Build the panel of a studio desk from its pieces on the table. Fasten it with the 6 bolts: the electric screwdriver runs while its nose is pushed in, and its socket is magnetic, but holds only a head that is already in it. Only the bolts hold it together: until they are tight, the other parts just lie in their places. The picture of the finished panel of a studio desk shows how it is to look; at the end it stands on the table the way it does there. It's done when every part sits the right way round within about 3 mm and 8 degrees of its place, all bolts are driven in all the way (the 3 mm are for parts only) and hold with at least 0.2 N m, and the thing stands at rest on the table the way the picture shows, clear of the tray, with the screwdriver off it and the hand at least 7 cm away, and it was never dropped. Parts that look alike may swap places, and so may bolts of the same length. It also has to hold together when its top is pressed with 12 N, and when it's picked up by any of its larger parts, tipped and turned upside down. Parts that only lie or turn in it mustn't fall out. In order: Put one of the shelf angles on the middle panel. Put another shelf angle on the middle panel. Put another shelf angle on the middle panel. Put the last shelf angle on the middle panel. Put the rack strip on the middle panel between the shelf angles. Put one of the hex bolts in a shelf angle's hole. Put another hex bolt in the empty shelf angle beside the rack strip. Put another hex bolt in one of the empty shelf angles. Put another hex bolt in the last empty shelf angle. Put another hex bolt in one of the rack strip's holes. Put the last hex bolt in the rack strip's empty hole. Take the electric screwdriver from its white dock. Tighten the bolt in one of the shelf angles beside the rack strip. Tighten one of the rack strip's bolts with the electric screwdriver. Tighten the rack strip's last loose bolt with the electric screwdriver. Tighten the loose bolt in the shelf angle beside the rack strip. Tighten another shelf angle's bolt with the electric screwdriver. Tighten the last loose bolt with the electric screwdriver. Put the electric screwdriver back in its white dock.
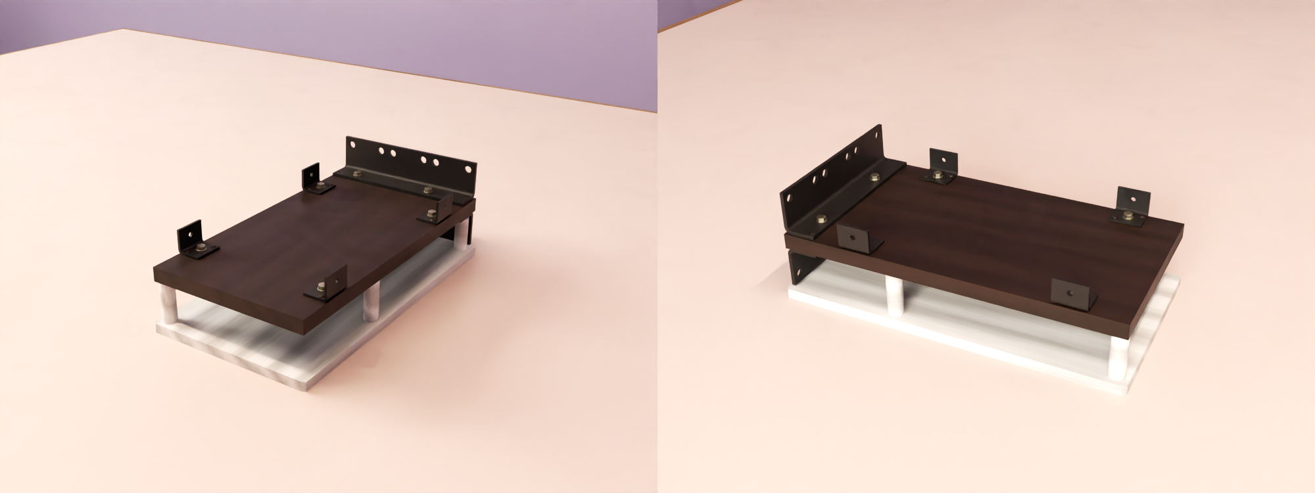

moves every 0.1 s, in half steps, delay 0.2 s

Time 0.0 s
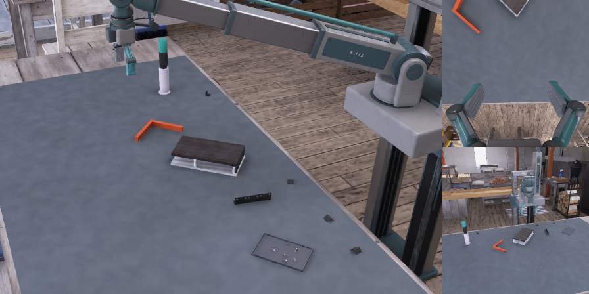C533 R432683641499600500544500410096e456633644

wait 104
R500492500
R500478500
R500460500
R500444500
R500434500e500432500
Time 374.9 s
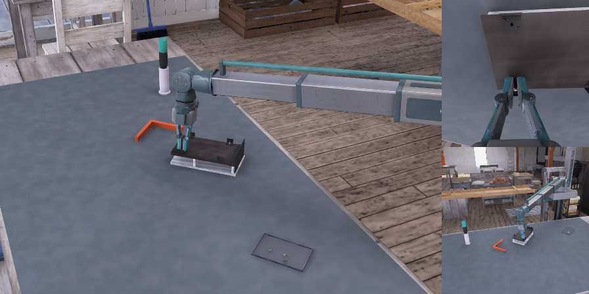C533 R473759656495599486596501472006e498700654

hold
R498502502
R496502500
hold
R498502498
R500504498
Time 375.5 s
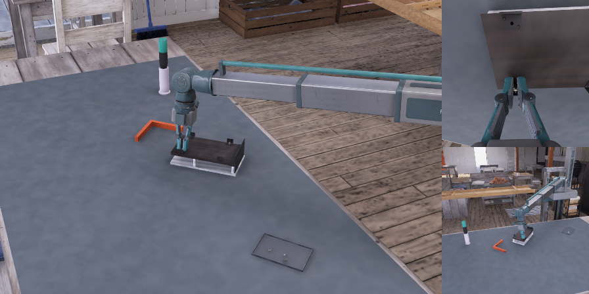C533 R472759656495599486596501472006e498700654

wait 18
R500504500
R498504500
R500504498
R502504496
R502504498
R502504500
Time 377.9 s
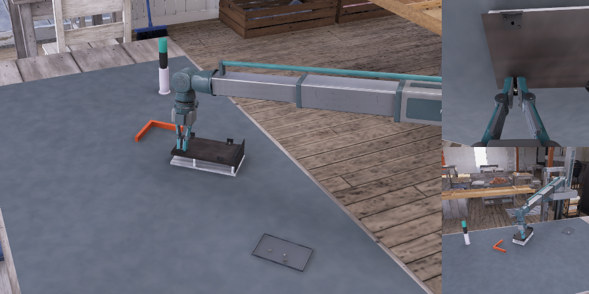C533 R472759656494599486596501472006e498700654

R500504502
R498504502
hold
R496504500
R498504498
R500504498
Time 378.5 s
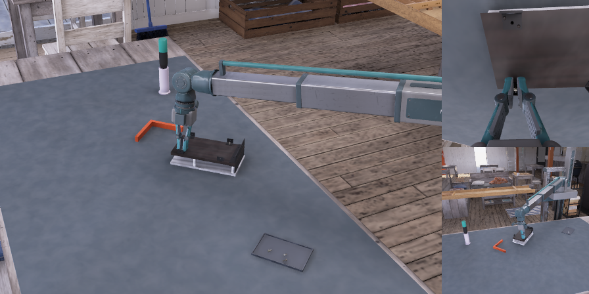C533 R472759656495599486596501472006e498700654

hold
R500504500
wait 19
R500502500
R498502500
R496502498
R498502498
R502502498
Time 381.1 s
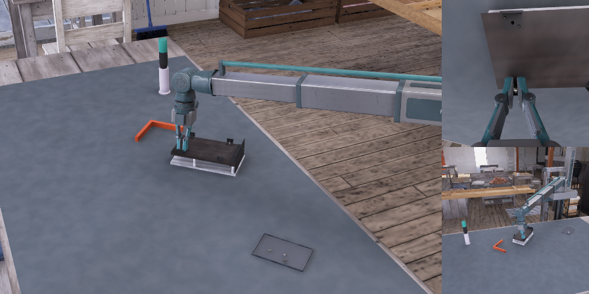C533 R472759656494599486596501472006e498700654

R504502500
R506500504
R502498506
R500498506
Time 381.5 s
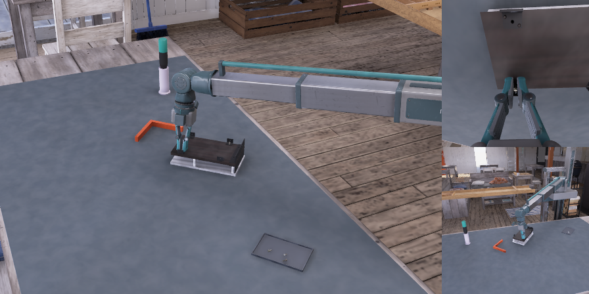C533 R472760656495599486596501472006e498701654

R498500504
R498502500
hold
R500502498
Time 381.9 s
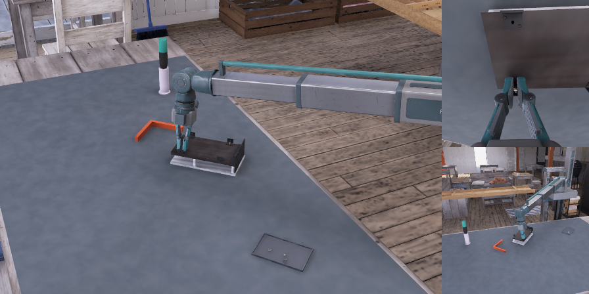C533 R472759656495599486596501472006e498700654

R502502500
hold
hold
hold
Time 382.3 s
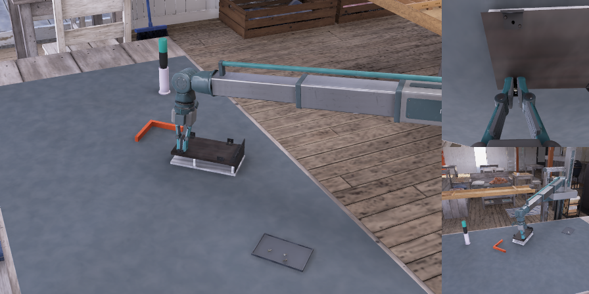C533 R472760656495599486596501472006e498701654

hold
hold
hold
hold
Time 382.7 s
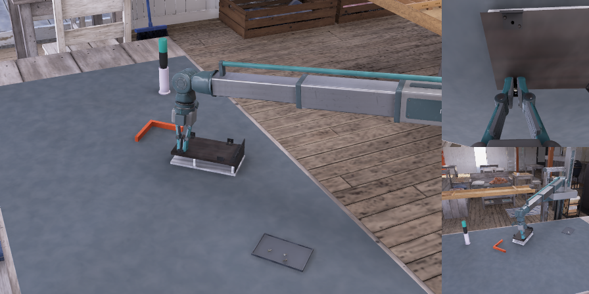C533 R472760656495599486596501472006e498701654

hold
R500502500
R500502500500500500508
hold
R500500500
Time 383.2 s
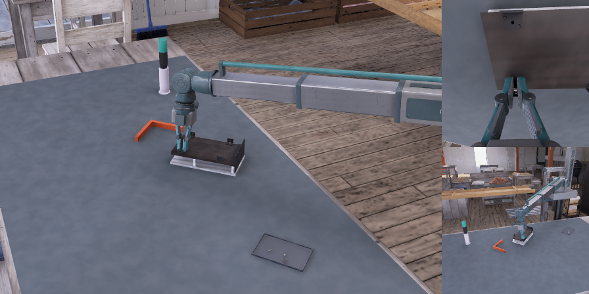C533 R472760656495599486596501472006e498701654

hold
hold
hold
hold
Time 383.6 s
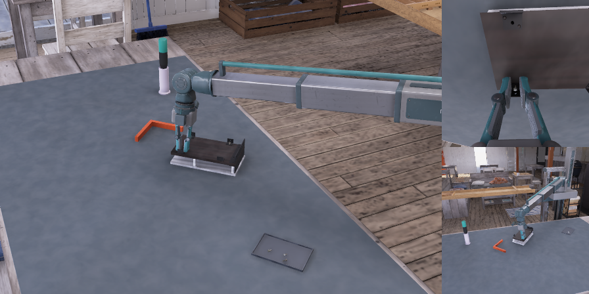C533 R472760656494599486596501472014e498701654

hold
hold
hold
hold
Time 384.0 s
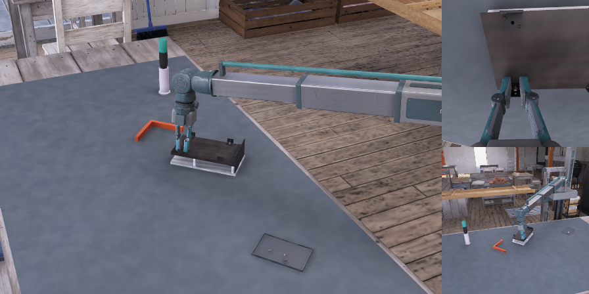C533 R472760656495599486596501472014e498701654

hold
hold
hold
hold
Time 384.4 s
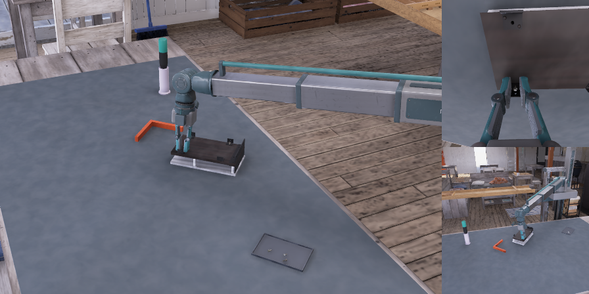C533 R472760656495599486596501472014e498701654

hold
hold
hold
hold
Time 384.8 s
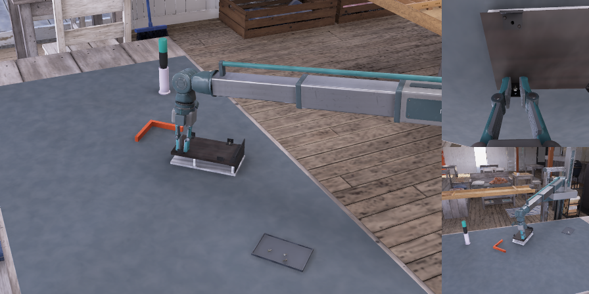C533 R472760656495599486596501472014e498701654

hold
hold
hold
hold
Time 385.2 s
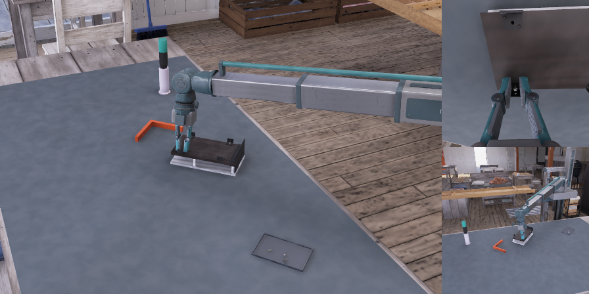C533 R472760656495599486596501472014e498701654

hold
hold
hold
hold
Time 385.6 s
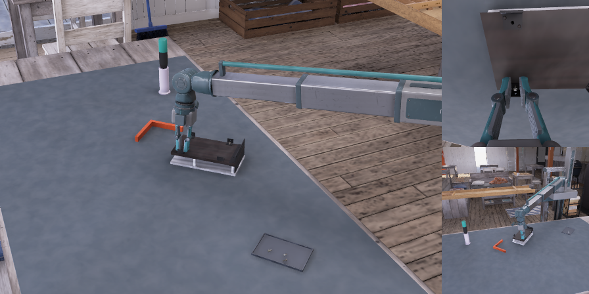C533 R472760656495599486596501472014e498701654

hold
hold
hold
hold
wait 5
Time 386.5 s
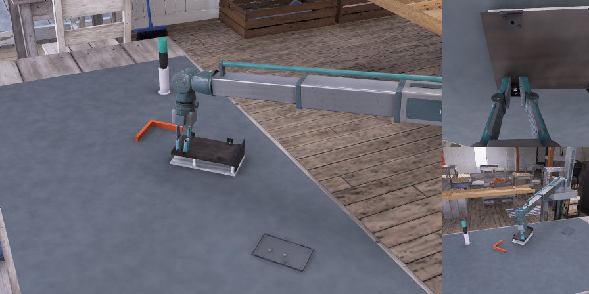C533 R472760656495599486596501472014e498701654

hold
hold
hold
hold
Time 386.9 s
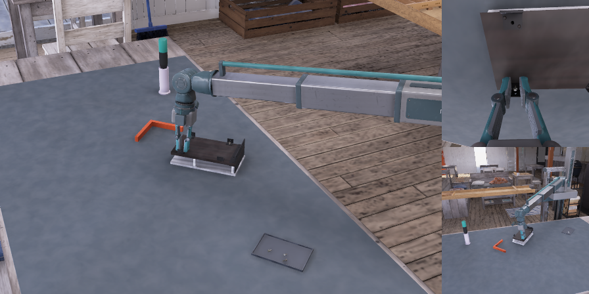C533 R472760656495599486596501472014e498701654

hold
hold
hold
hold
hold
